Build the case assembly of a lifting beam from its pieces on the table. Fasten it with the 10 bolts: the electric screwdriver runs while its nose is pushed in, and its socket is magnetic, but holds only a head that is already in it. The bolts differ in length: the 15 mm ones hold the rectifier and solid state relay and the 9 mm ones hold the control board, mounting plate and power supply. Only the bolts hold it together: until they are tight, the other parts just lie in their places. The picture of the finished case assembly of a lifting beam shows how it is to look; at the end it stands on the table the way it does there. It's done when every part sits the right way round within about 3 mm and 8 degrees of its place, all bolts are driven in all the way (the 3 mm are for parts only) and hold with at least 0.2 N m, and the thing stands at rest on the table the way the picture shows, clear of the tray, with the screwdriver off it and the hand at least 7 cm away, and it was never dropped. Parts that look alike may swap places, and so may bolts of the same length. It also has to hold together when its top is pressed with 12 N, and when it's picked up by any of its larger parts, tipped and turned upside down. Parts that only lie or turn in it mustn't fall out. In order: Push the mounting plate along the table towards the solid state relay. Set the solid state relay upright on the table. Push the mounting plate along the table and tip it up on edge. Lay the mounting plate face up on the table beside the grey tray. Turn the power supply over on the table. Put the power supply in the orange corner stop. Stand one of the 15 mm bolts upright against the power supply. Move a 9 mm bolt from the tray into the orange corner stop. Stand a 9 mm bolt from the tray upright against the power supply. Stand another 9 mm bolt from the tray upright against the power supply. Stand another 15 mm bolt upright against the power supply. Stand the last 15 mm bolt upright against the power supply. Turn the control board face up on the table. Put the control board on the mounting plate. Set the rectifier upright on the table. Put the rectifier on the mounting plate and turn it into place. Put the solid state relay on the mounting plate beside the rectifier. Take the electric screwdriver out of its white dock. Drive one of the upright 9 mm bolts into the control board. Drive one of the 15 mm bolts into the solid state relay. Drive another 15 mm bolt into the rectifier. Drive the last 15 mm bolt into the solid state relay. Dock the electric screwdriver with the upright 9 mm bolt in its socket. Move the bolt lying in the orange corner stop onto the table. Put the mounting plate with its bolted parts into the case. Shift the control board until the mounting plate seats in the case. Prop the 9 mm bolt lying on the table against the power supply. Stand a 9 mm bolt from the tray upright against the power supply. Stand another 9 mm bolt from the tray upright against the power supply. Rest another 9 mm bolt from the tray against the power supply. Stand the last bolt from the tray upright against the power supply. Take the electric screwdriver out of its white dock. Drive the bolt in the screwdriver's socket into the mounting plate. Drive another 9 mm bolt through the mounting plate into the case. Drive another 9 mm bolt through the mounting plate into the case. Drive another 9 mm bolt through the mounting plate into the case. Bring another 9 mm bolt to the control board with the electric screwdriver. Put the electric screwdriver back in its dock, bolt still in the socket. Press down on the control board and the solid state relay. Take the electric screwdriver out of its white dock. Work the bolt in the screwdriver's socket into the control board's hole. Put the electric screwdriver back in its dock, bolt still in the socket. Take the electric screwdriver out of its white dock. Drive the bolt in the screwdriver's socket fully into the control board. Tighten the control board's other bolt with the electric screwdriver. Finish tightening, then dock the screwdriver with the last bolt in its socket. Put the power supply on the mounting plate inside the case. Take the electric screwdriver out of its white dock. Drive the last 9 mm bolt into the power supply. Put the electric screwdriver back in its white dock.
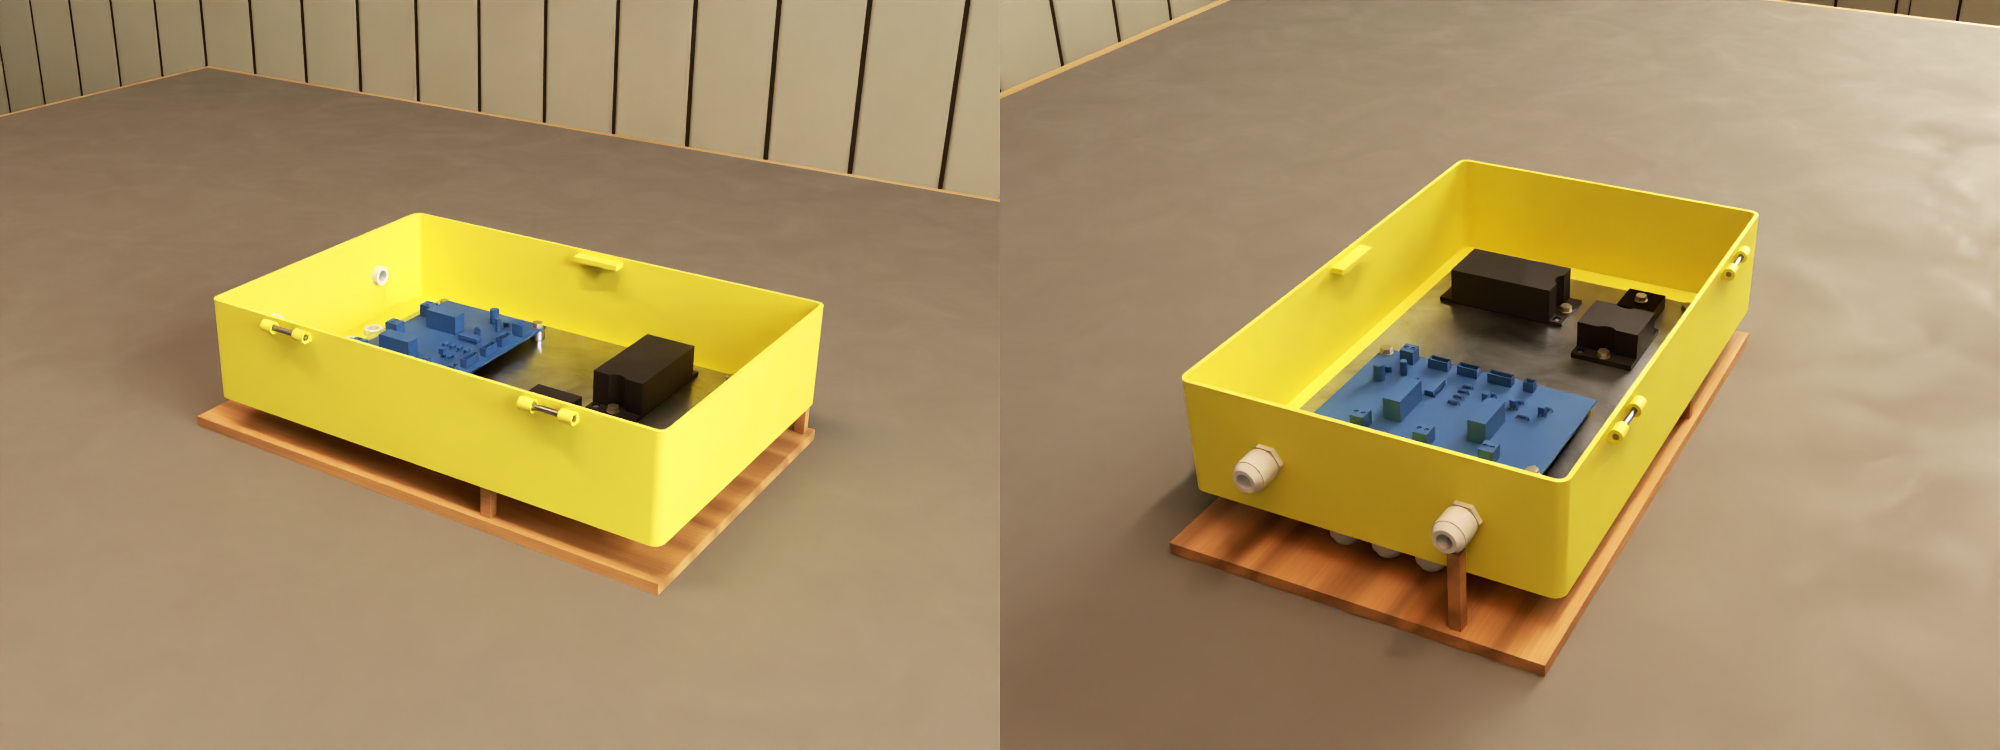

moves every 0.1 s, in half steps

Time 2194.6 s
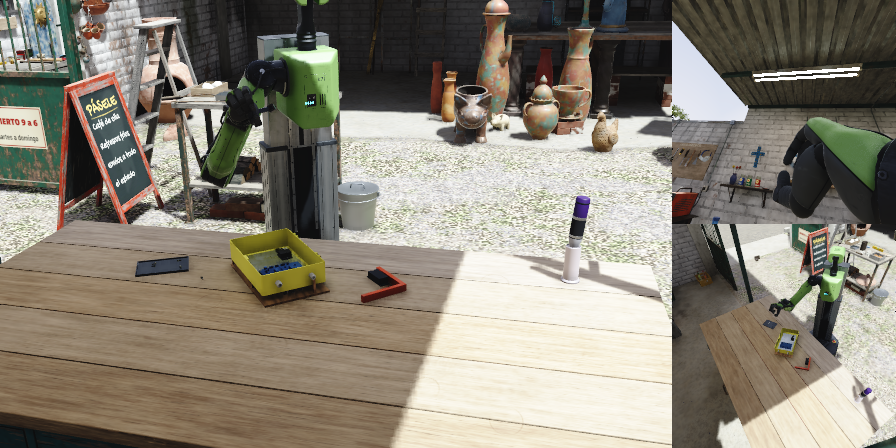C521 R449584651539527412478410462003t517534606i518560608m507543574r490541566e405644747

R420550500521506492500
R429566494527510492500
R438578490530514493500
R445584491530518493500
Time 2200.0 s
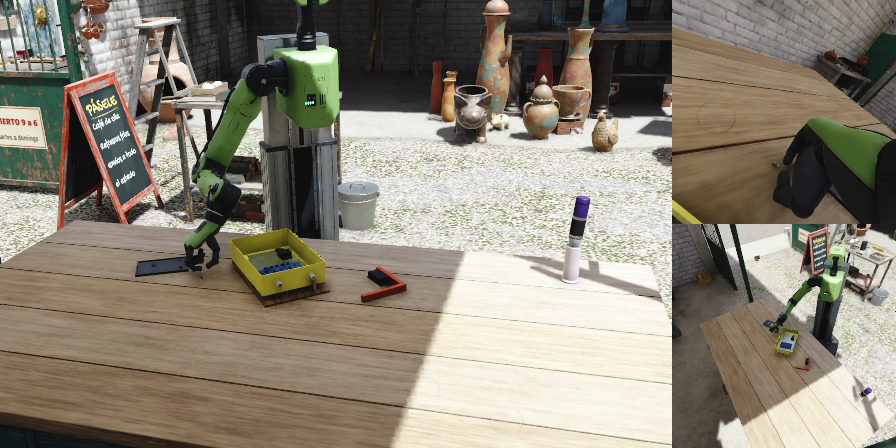C521 R403701686508599487415500447003t517534606i518560608m507543574r490541566e395657777

R498530486
R496516486
R496506486
R495506489
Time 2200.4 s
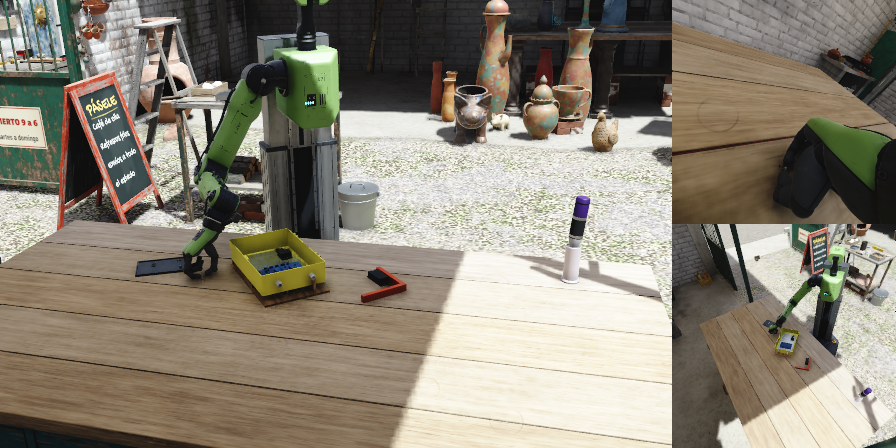C521 R402705683510599487416501446003t517534606i518560608m507543574r490541566e396658775

R497508493
R499510498500498500500
R500508500
R500508500
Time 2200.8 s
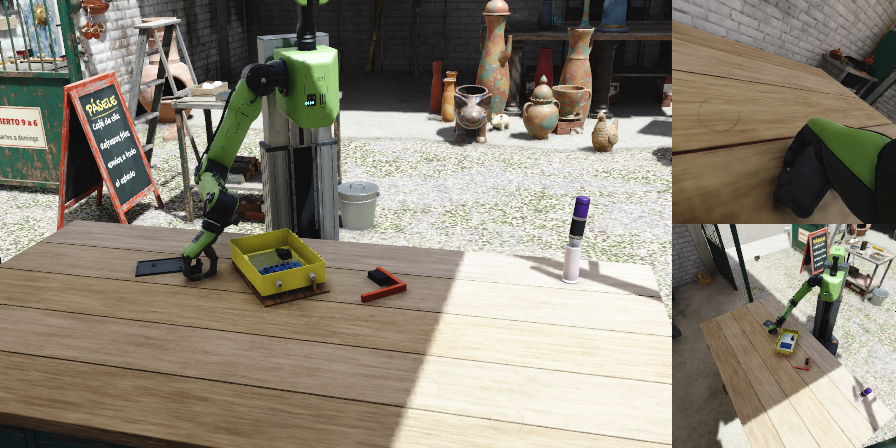C521 R402706682510599487416501446003t517534606i518560607m507543574r490541566e397658775

hold
R498508501t501499501
Ri500500501
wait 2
Rt501502501i500498501
Rt500502500i500499500r500500499
Rt501504499i501496499m500500497r500500497
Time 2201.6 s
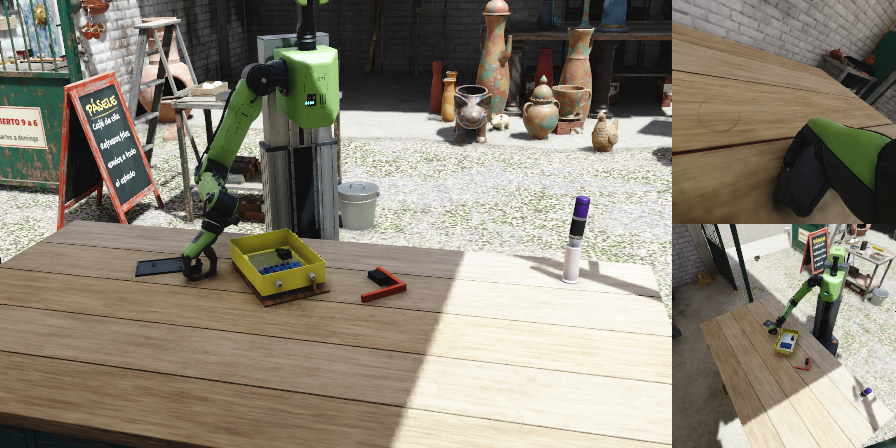C521 R402706682510599486416501445001t518535606i518559607m507543574r490541566e397658775

R501508502t501505498i501495498
Rm500500497r500500497
Rt500503499i500497499m500500497r500500497
Rt500502500m500500497
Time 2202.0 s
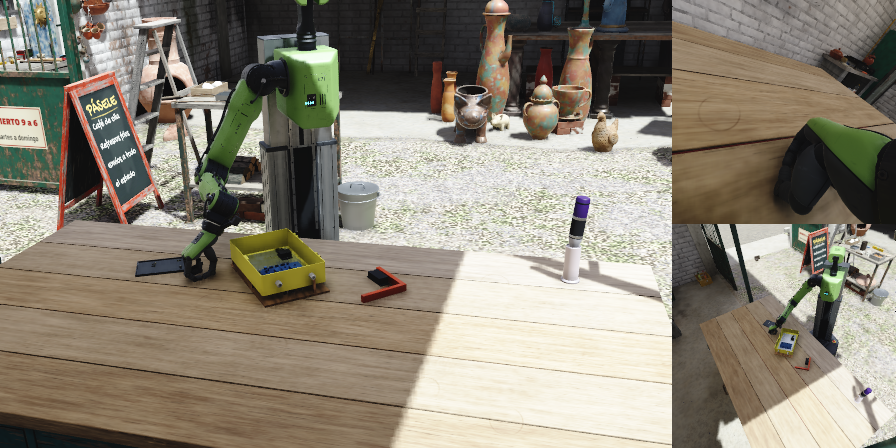C521 R402706682510599487416501445000t518540604i519555605m507543570r490541562e397658775

Rt500502500i500498500m500500497r500500497
Ri500499501m500500497
Rt500502500i500498500m500500497r500501497
Rt500503499i501497499m500500497
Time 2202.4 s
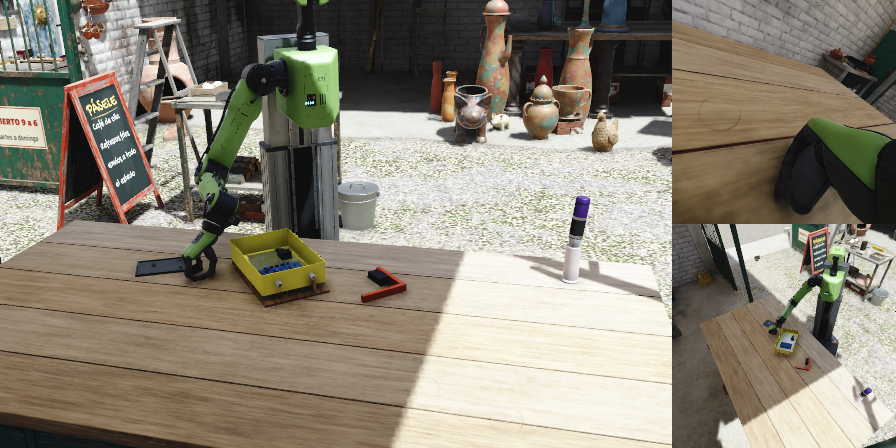C521 R402706682510599487416501445000t518540604i519554606m507543566r490541559e397658775

Rr500501498
Rt500503499m500501498r500501498
hold
R498504501r500501499
Rm500501499
R498502501
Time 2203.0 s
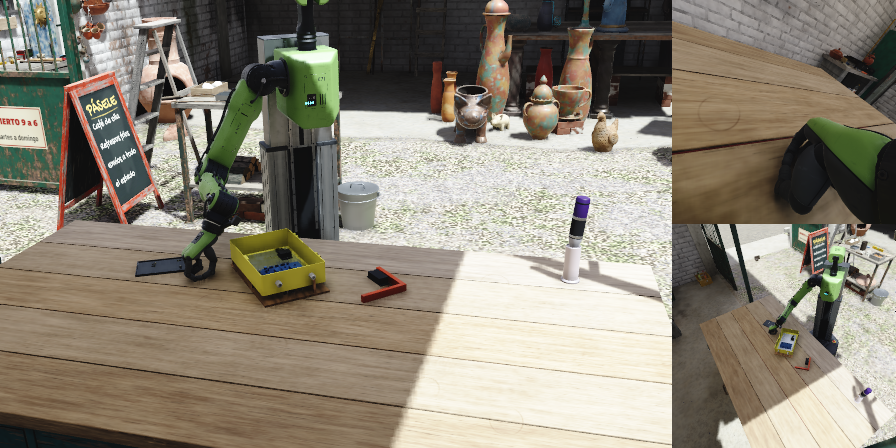C521 R402706682510599487416501445000t519541604i520554606m507544563r490543556e397658775

hold
Ri500497499
hold
R500500500t500504499
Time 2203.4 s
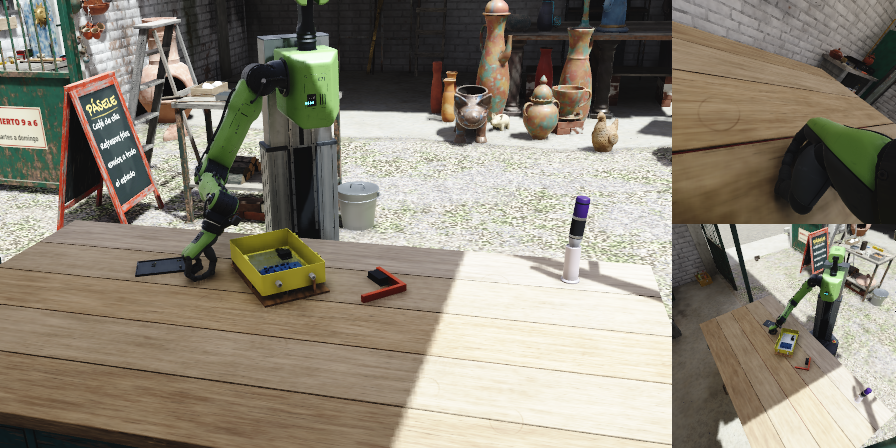C521 R402706682510599487416501445000t518540605i519554606m507545563r490543556e397658775

hold
Ri500496499
R500500500t500504498
hold
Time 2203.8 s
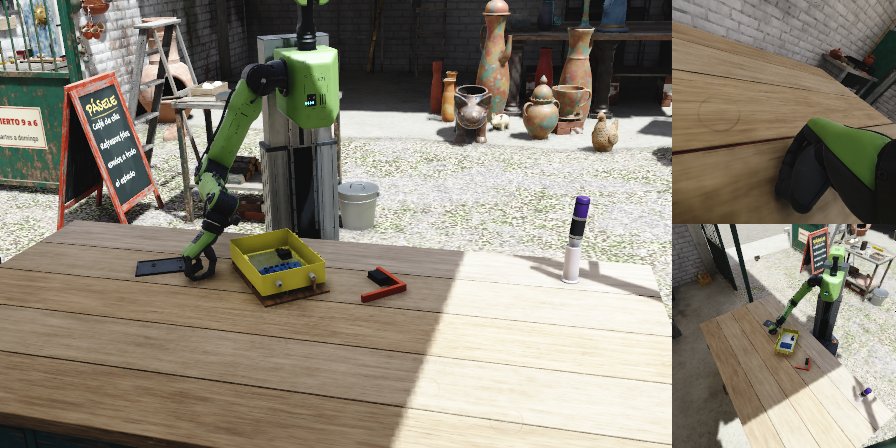C521 R402706682510599487416501446000t518541605i519554607m507545563r490543556e397658775

Ri501495498
R500500500
R500498500
R500496500500502500500
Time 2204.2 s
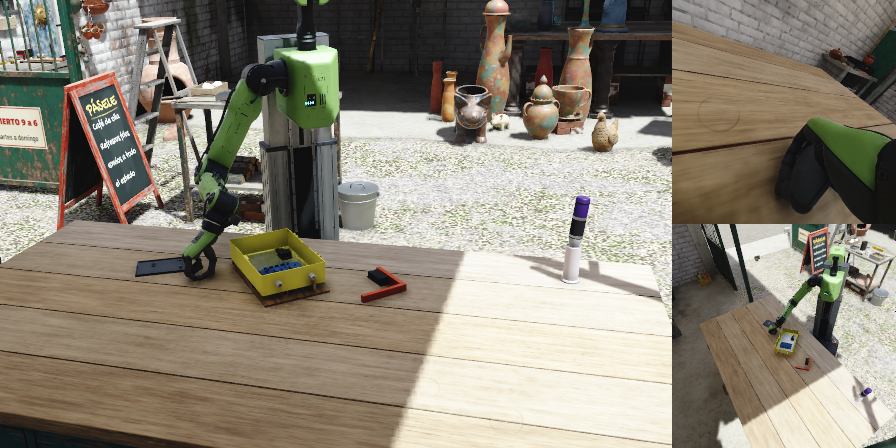C521 R402706682510599487416501446000t518541605i519554607m507545563r490543556e397658775

R500494500
R500492500
R500494500
hold
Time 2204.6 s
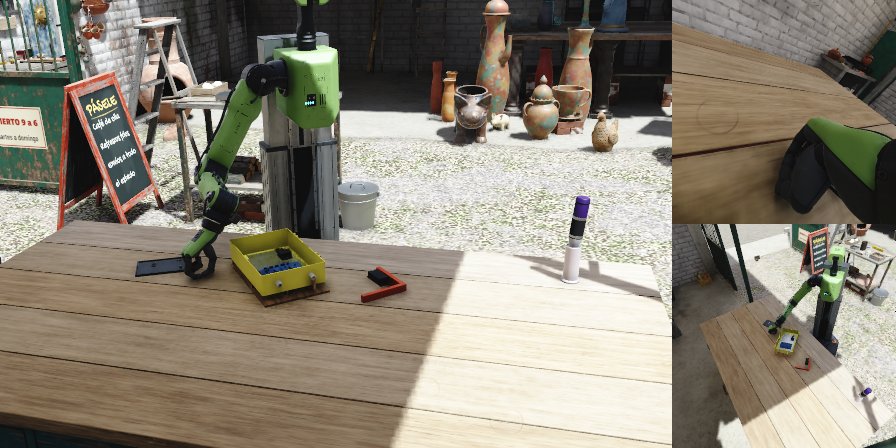C521 R402705682509599487416501446000t518541605i519553607m507545563r490543556e397658774

hold
hold
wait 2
R500498500i501496497
R500494500t500503499i500497498
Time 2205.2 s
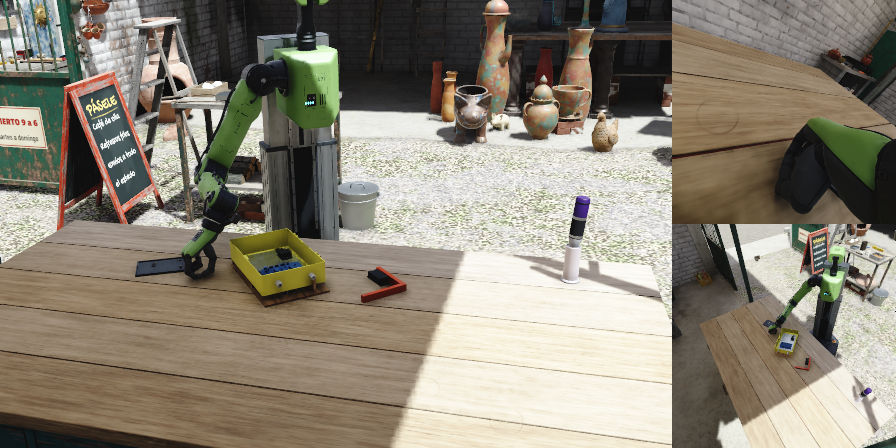C521 R402704682509599487416501446000t518541605i519553607m507545563r490543556e397658774

R501490502500500500500
R501490502t500502499i500498498m500500501
R500494500500502500500r500500501
Rm500499502
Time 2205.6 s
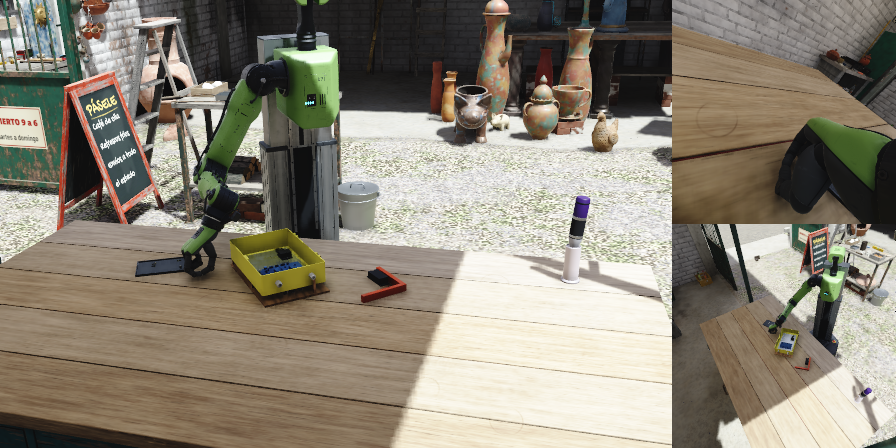C521 R402703682509599486415500447000t518541605i519554607m507545563r490543557e396657774

Rr500499501
Ri500498499r500499501
Rt500501500m500500501
Rr500500501
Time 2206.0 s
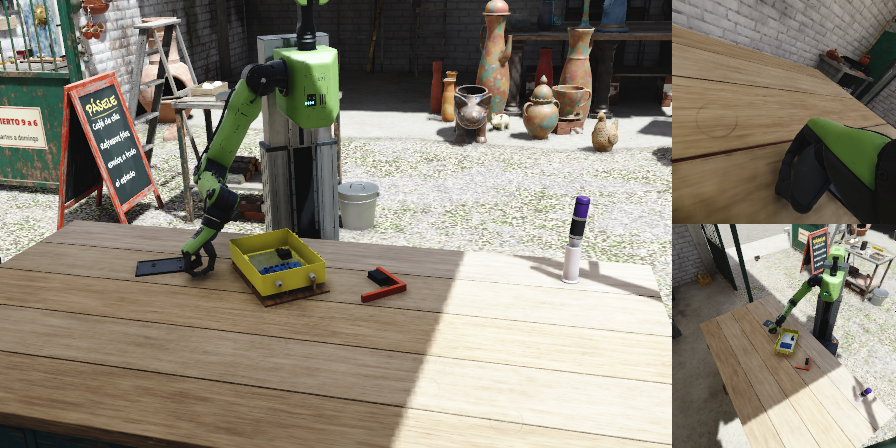C521 R402703682509599486415501447000t518541605i519554607m507544565r490542558e396657774

hold
hold
Rm500500501
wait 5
R500498500
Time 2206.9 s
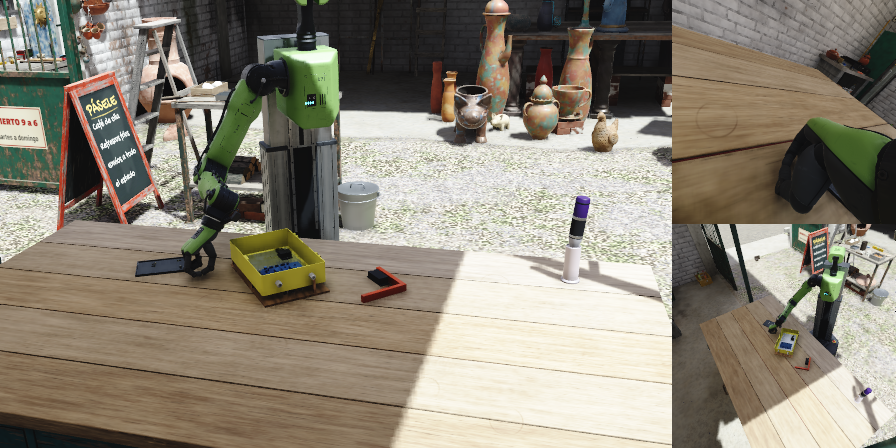C521 R402703682509599486415501447000t518541605i519554607m507544566r490542558e396657774

R500492500
R500482500499500503500
R498468501500502504500
R496456500500504504500
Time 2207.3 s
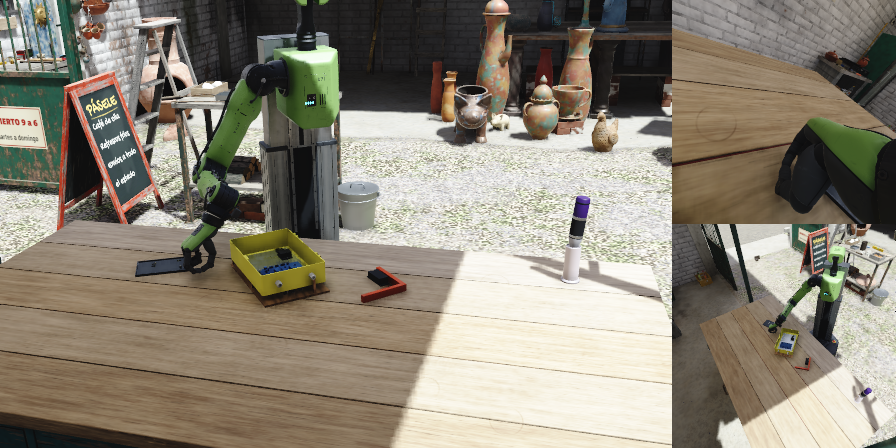C521 R402699683508599486415499448000t518541605i519554607m507544566r490542558e396657774

R488440499498510505500
R478426501499516507500
R466422503497524508500
R453428503497530508500
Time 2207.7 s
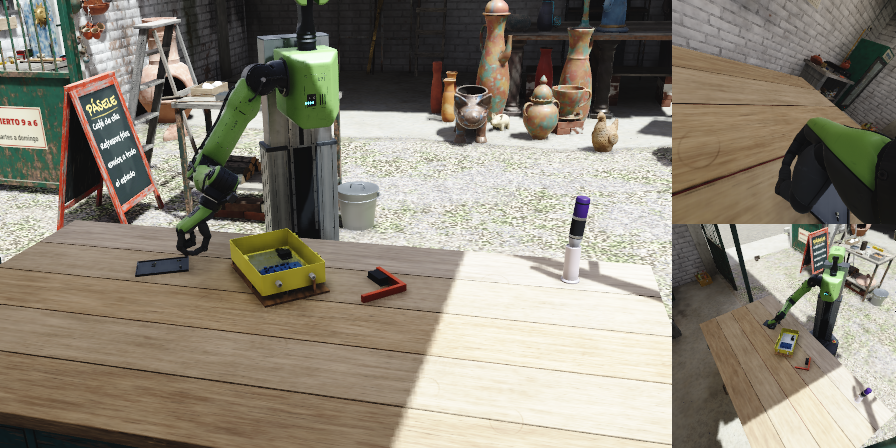C521 R397686683501599484410495457000t518541605i519554607m507544566r490542558e392653770

R445440506494534507500
R444450509494536505500
R446460512494538505500
R446466512494538505500i501497499
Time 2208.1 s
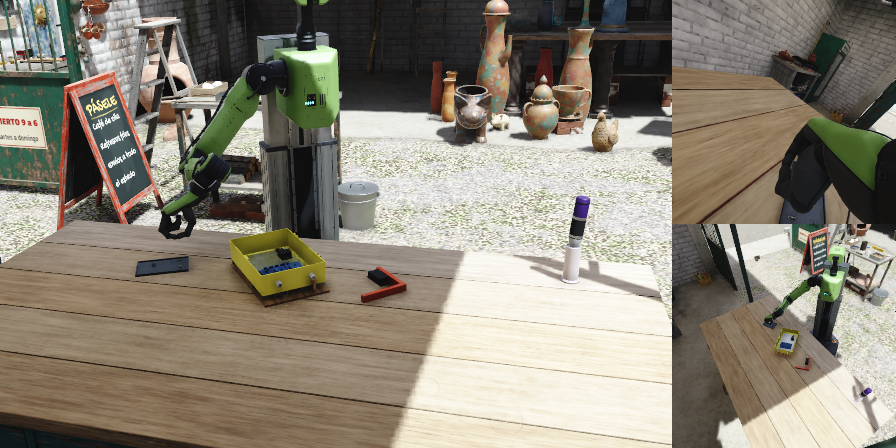C521 R386675684493598481402490482000t518541605i519554607m507544566r490542558e387647766

R450474515491536504500
R453478518489534505500
R459484517491530504500t500502499
R466488516491526504500t501502499
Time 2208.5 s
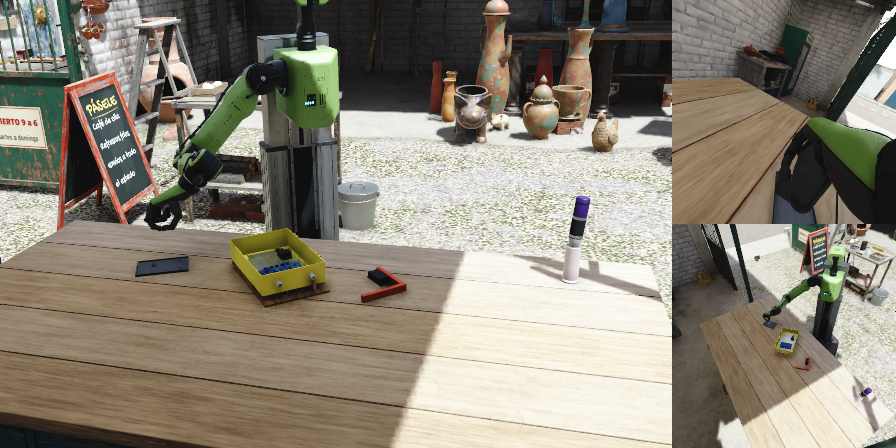C521 R376670686485596477401487507000t518541606i520553607m507544566r490542558e384643765

R473492513493520503500
R478494510495516503500
R488496508496510502500
R495498504
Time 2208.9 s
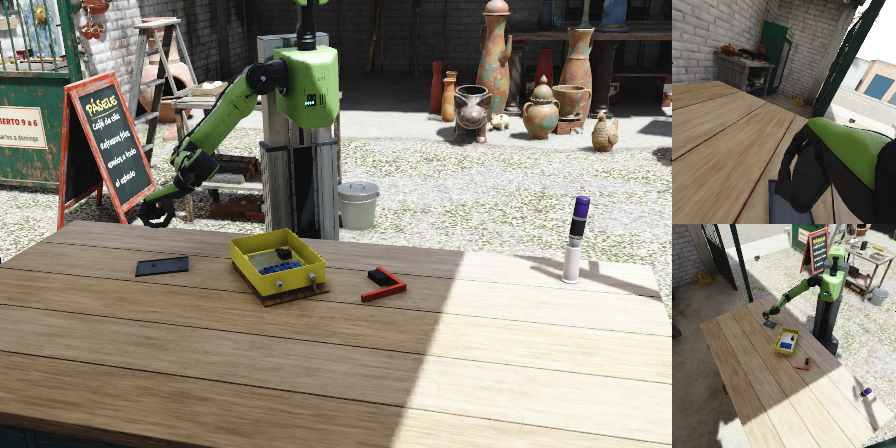C521 R371669688481595475403485519000t518541606i520553607m507544566r490542558e382641765

hold
hold
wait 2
R502500499 B500500504
R509498496499498498500 B500500512
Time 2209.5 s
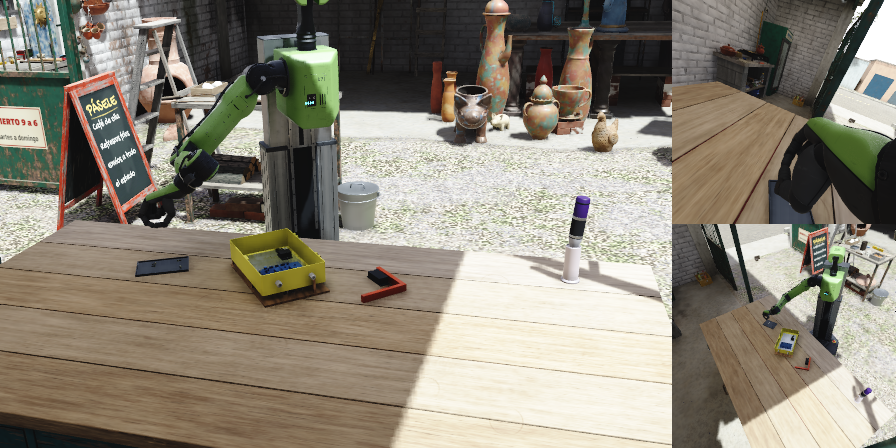C521 R372669688481595474403485519000t518541606i520553607m507544566r490542558e382641765

R519496489500494496500 B500500523
R532496483499490494500 B500500534
R537496480499488494500 B500500544
R540496481498486492500 B500500553
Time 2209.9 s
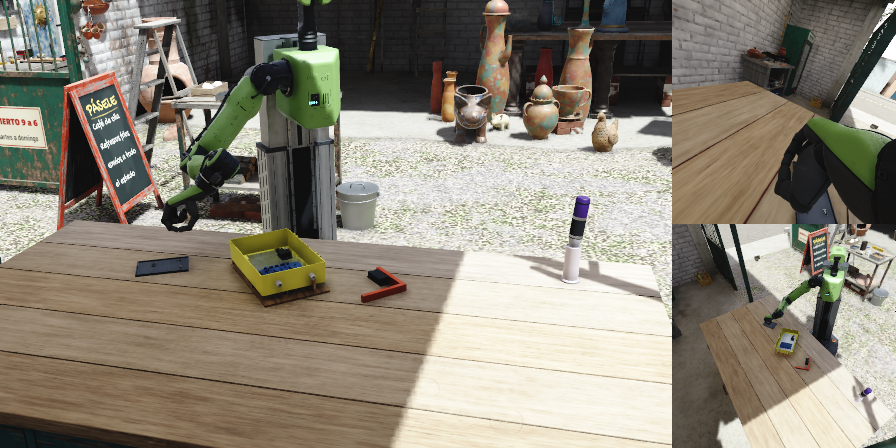C521 R394668675490595471401490501000t518541606i520553607m507544566r490542558e392643756

R539496484499488494500 B500500561
R536496487499490494500 B500500568
R533496491499490494500 B500500574
R531498494500490496500 B500500579
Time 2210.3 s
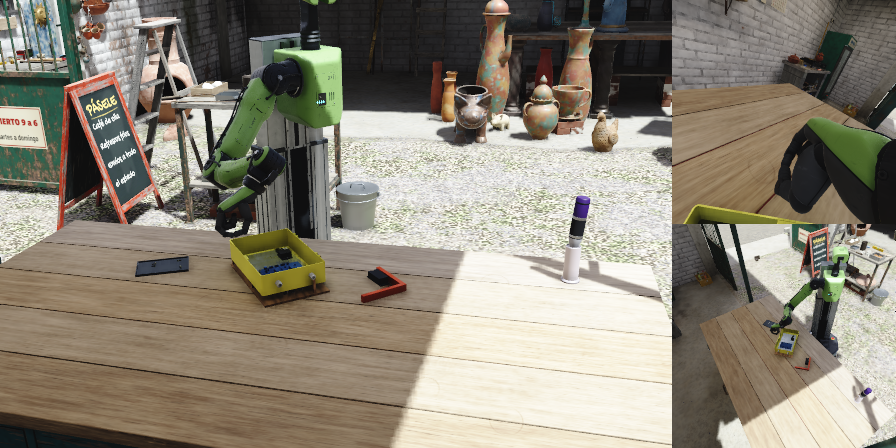C521 R435668662502595470404494474000t518541606i520553607m507544566r490542558e412645742

R527498496500492496500 B500500582
R521498497500494496500 B500500584
R515498499 B500500585
R509500500 B500500585
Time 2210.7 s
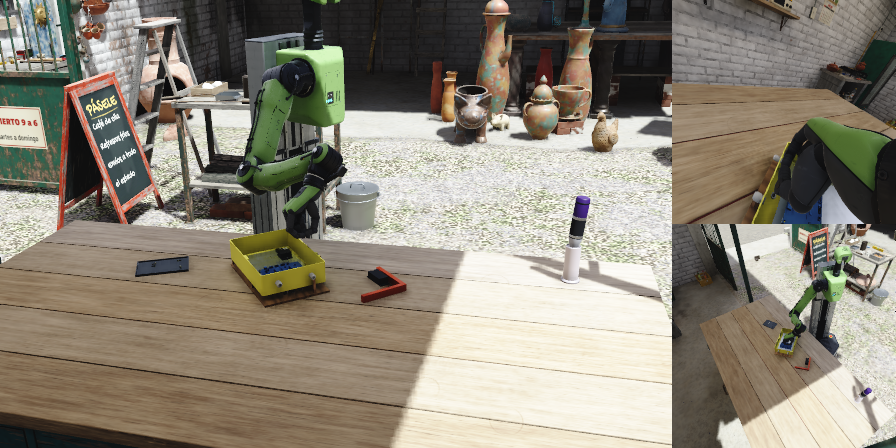C521 R481667659513595473414497448000t518541606i520553607m507544566r490542558e438645730

R503500501 B500500582
R496500500 B500500578
R488500499499502503500 B500500573
R483500497499504503500 B500500568
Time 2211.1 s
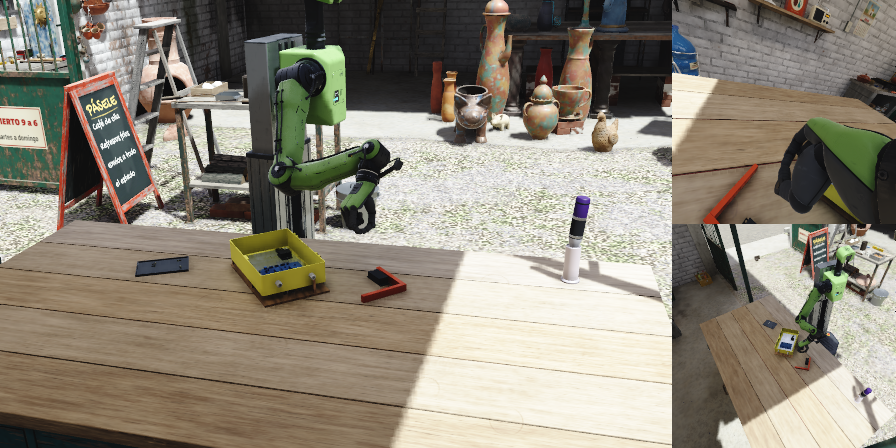C521 R518667665517596476427496431000t518541606i520553607m507544566r490542558e462645725

R480502494497506504500 B500500560
R474502492497508504500 B500500552
R471502490497510504500 B500500543
R467502487495512504500 B500500533
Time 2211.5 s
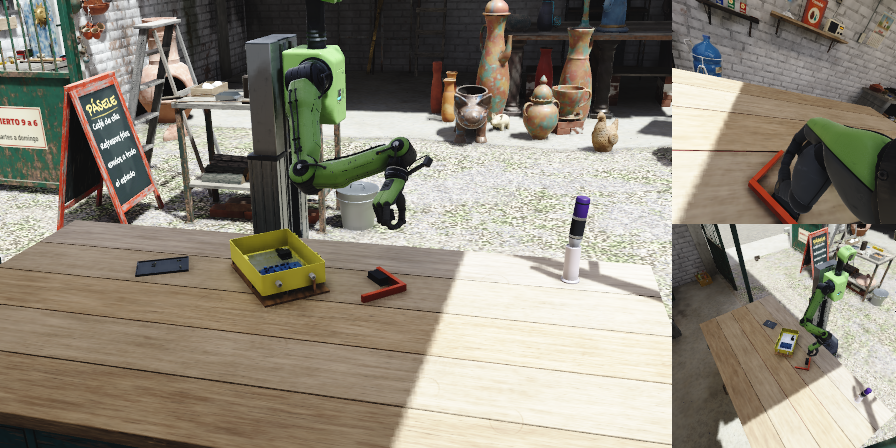C521 R537668671517595475433492426000t518541606i520553607m507544566r490542558e476644724

R464502484495512504500 B500500522
R458502482494512507500 B500500511
R460504481494512507500
R464504484495512504500
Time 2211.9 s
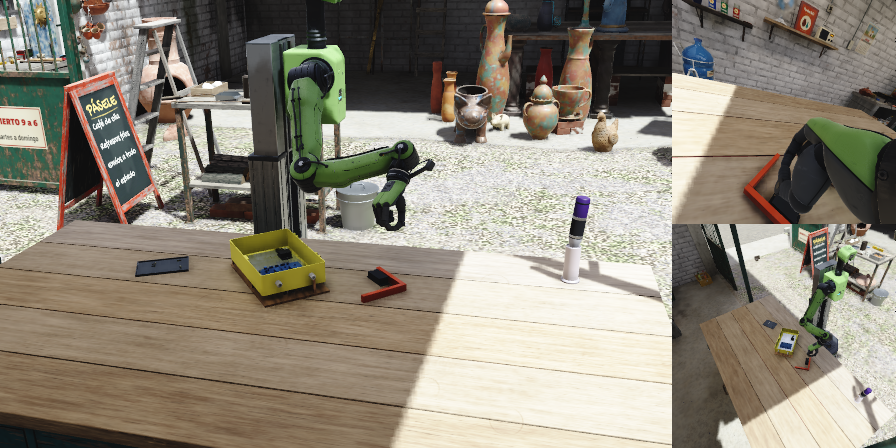C521 R534669669511595471430487430000t518541606i520553607m507544566r490542558e477642723

R477502489497508504500
R487500495499504503500
hold
hold
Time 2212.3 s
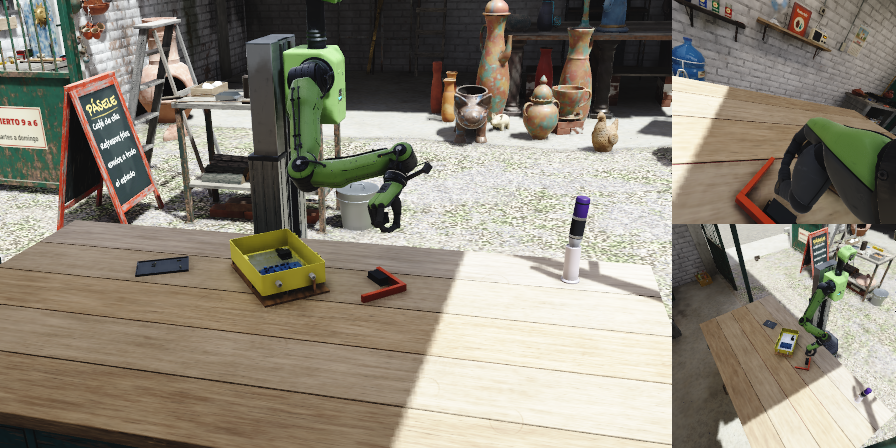C521 R531669668509595469428485433000t518541606i520553607m507544566r490542558e475641722

hold
R500500500
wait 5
R498508501503502501500
R496524500508506503500
R496540500513512505500
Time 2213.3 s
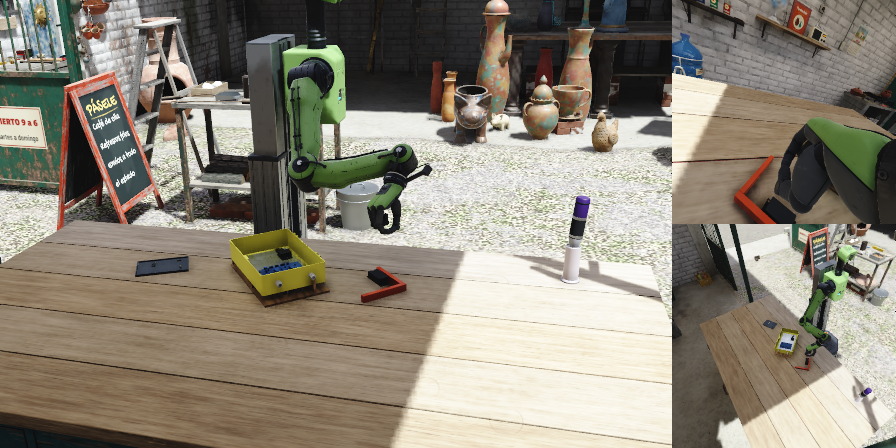C521 R530671668507596472427486434000t519541606i520553607m507544566r490542558e476642722

R499552498520516504500
R502556499523518507500
R500558500525520506500
R500554500525520506500
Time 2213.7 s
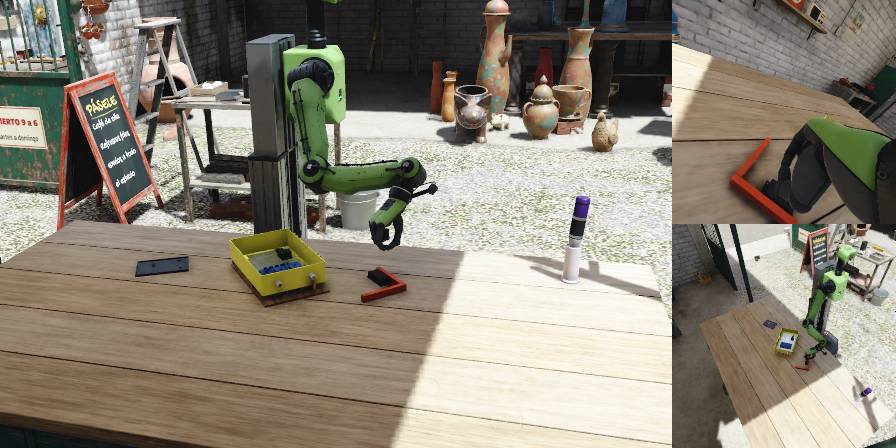C521 R530683668500599486419492442000t519541606i520553607m507544566r490542558e485645725

R500546500522520505500
R500540500517514503500
R501540502509508500500
R501540502504504498500
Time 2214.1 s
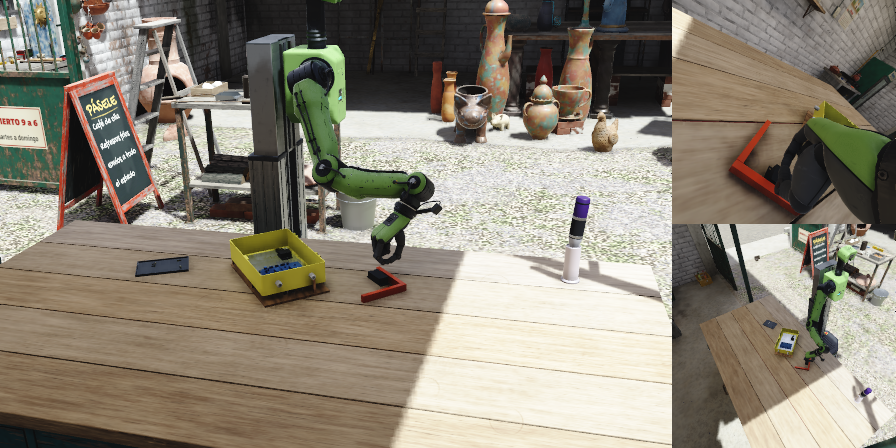C521 R530692669497600499414497450000t519541606i520553607m507544566r490542558e493644727

R500532500501502497500
R500526500
R500520500
R500514500
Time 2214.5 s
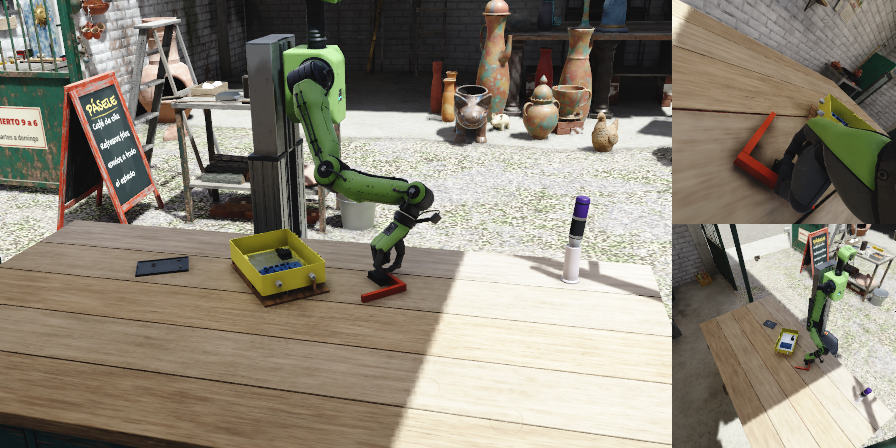C521 R530698669498600500413498451000t519541606i520553607m507544566r490542558e494645728

R500506500
R500502500500500500500
hold
hold
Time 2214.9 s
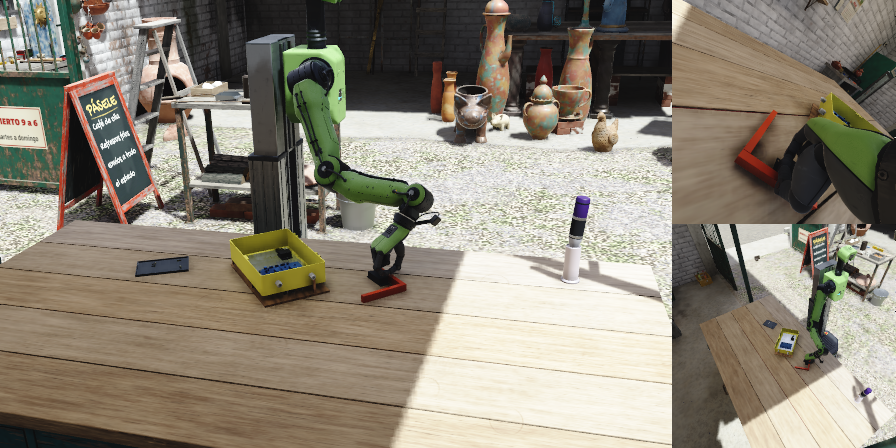C521 R530699669498600500413499451000t519541606i520553607m507544566r490542558e494645728

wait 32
R501498502
R501490502
R500482500
R499466498499500503500
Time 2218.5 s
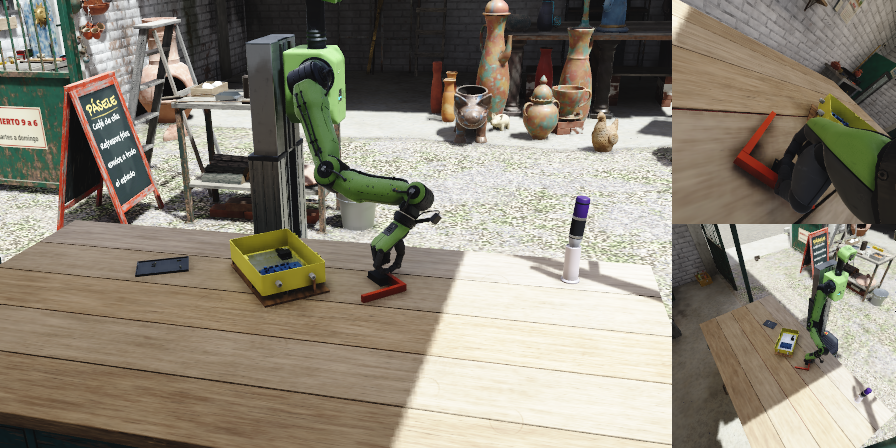C521 R530697669498600500413498451000t519541606i520553607m507544566r490542558e494645728

R500452500
R500446500491492500500
R500448500483484497500
R496446502476478496500
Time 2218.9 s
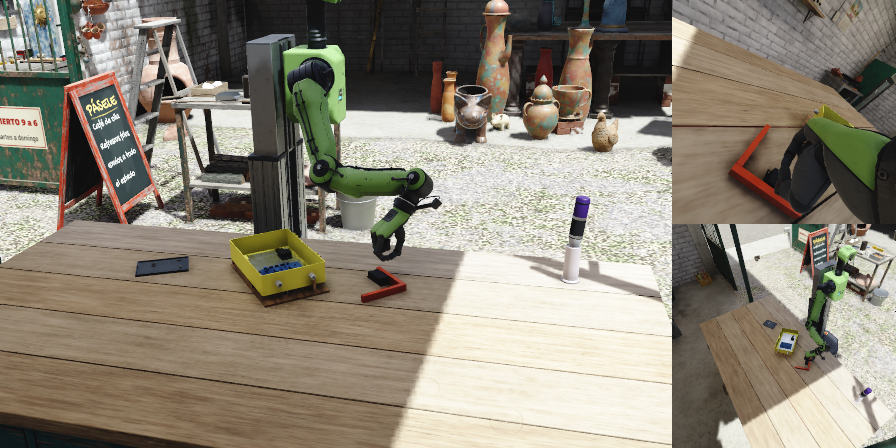C521 R530687668498600493416495446000t519541606i520553607m507544566r490542558e489644726

R498442501472478493500
R498440501475480494500
R500442500478482495500
R501450502480484496500
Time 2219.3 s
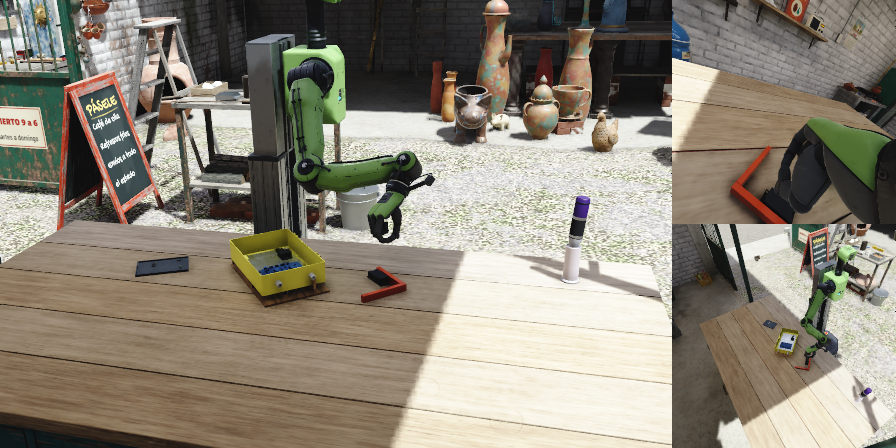C521 R530675668505597476424488436000t519541606i520553607m507544566r490542558e478643723

R501458502485488496500
R500474500490494498500
R500490500
hold
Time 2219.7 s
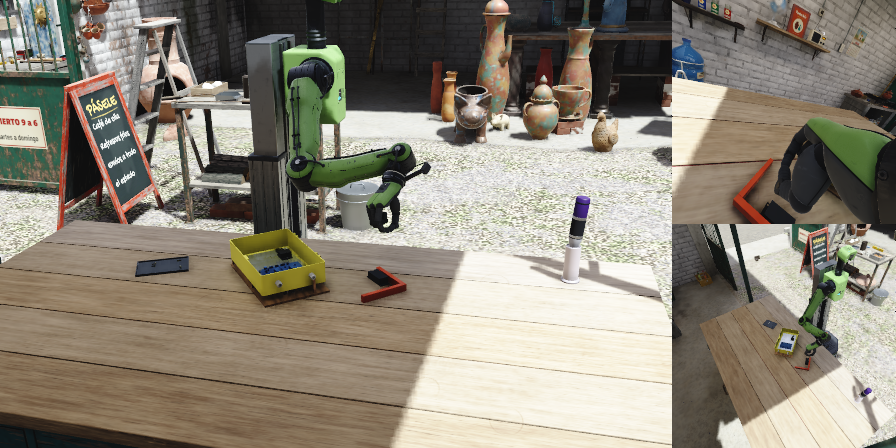C521 R530669668508595469428484433000t519541606i520553607m507544566r490542558e474641722

hold
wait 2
R500500500 B500500496
R492500497498502501500 B500500487
R478502491497506504500 B500500475
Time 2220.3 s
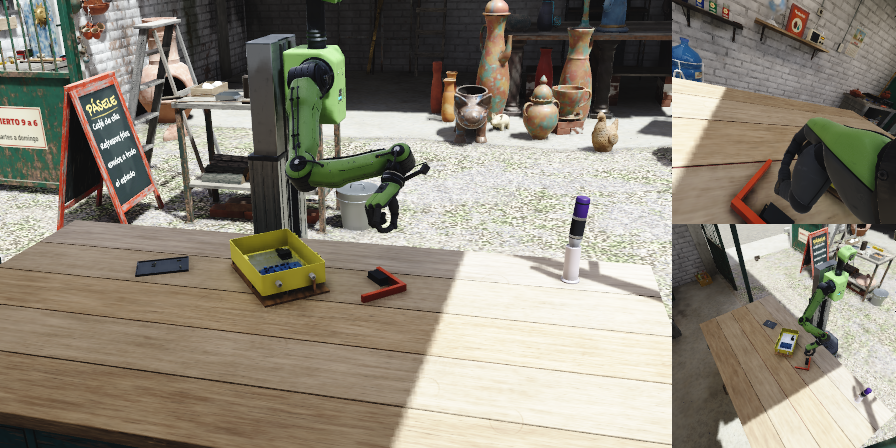C521 R527669667507595468426483434000t519541606i520553607m507544566r490542558e473641722

R466504485496512506500 B500500464
R459506484496514506500 B500500453
R458508487494512507500 B500500444
R460506490494512507500 B500500436
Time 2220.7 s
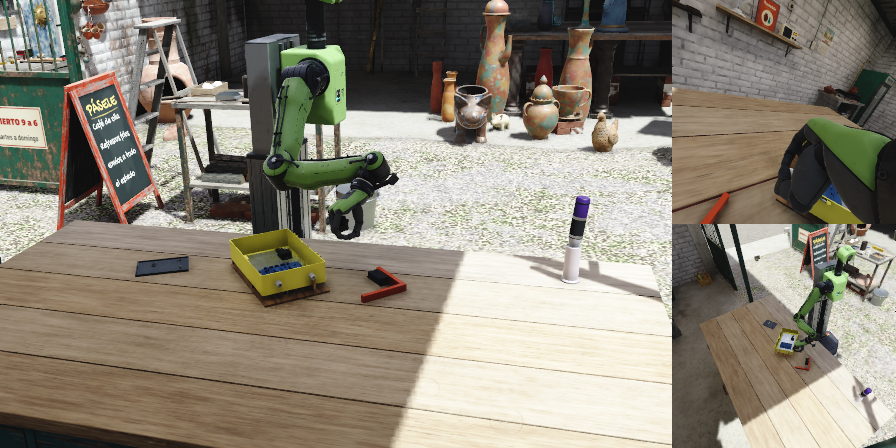C521 R498670659496594465415478451000t519541606i520553607m507544566r490542558e455639721

R465506492496510506500 B500500430
R468506493496510506500 B500500424
R473504495497508504500 B500500420
R477504498497506504500 B500500417
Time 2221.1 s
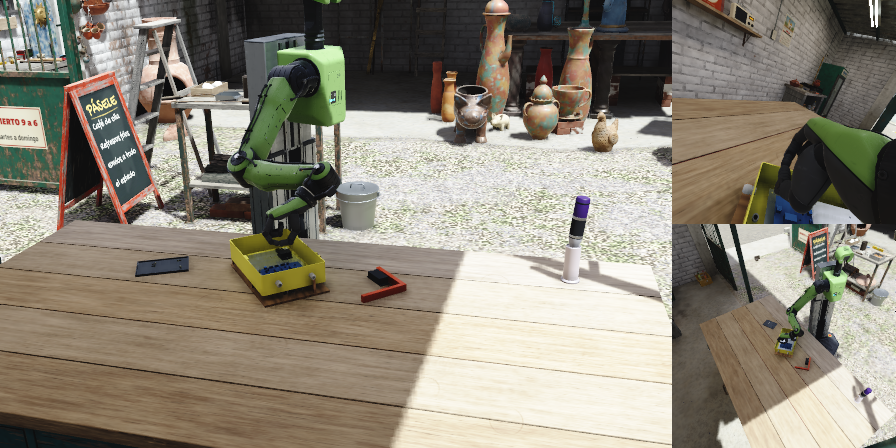C521 R453671656482592466406474478000t519541606i520553607m507544566r490542558e429638727

R485502501499504503500 B500500417
R490500502 B500500417
R498498501 B500500420
R504498500 B500500423
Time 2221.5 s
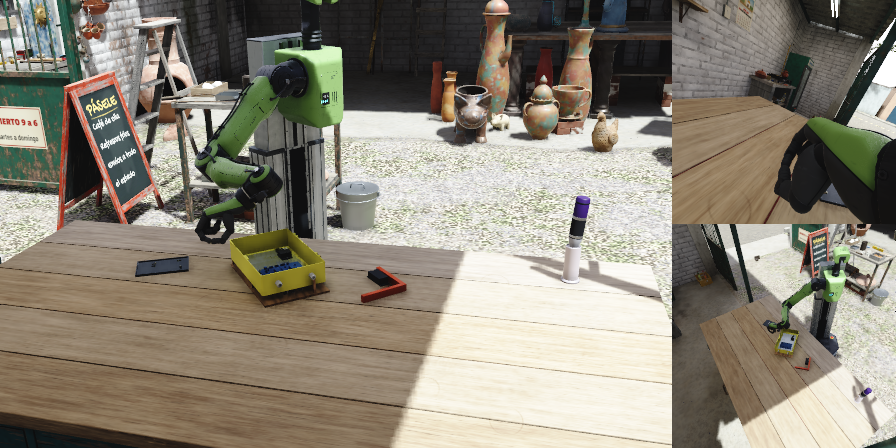C521 R409672666473592472404472502000t519541606i520553607m507544566r490542558e404637740

R513498498499498498500 B500500429
R519496498501494497500 B500500436
R524494495500492496500 B500500445
R529492491500492496500 B500500454
